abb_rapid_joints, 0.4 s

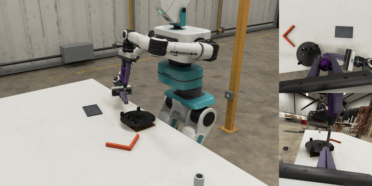R joints 3 59 -43 106 -26 36 -118, 370 -100 80, 29 95 -14, 96 -29 -1, 2. L joints 100 -2 -88 95 -90 93 -80, 381 -89 228, 18 1 -98, 5 -100 0, 33. Torso joints 352. Base. Camera 1081 1237 751, -48 -79 -38, -85 52 -2
T_ROB_R: MoveAbsJ [2.8,59.1,-43.1,105.7,-25.9,36.3,-117.8], vmax, fine, tool0;
T_ROB_R: g_MoveTo 1.9;
T_ROB_L: MoveAbsJ [100.4,-2.1,-87.6,94.8,-89.5,92.8,-80.2], vmax, fine, tool0;
T_ROB_L: g_MoveTo 33.3;
Set_torso [352.3];
Set_base [0.0,0.0,0.0];

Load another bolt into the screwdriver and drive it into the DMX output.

T_ROB_R: MoveAbsJ [2.9,59.1,-43.2,105.7,-26.0,36.3,-117.7], vmax, fine, tool0;
T_ROB_R: g_MoveTo 0.0;
T_ROB_L: MoveAbsJ [99.8,-2.0,-88.1,95.3,-90.1,92.2,-80.0], vmax, fine, tool0;
T_ROB_L: g_MoveTo 23.1;
